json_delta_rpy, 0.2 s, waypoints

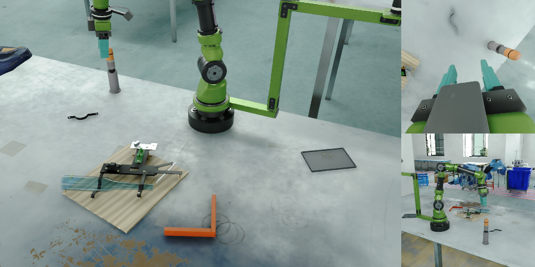R 90 -371 251, -2 -15 -99, -75 -65 12, 54. Camera 1054 430 787, -73 -33 -60, -41 91 0

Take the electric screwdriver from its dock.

{"arm": {"position": {"x": -46.3, "y": -27.8, "z": 7.9}, "rotation": {"roll": -3.2, "pitch": -3.3, "yaw": -16.9}, "grip": 0.62}}
